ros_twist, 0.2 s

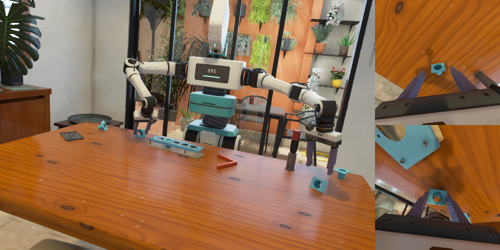R 299 -357 41, -42 -40 -81, 70 -72 0, 60. L 495 606 108, -12 9 -99, -59 -81 0, 84. Base. Camera 1725 430 500, -92 -32 -23, -35 93 10

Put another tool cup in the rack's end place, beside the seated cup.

right_twist: {linear: {x: 0.003, y: 0.003, z: 0.086}, angular: {x: 0.00, y: 0.00, z: 0.00}}
right_gripper: {position: 0.055}
left_twist: {linear: {x: 0.000, y: 0.000, z: 0.000}, angular: {x: 0.00, y: 0.00, z: 0.00}}
left_gripper: {position: 0.084}
cmd_vel: {linear: {x: 0.000, y: 0.000}, angular: {z: 0.00}}
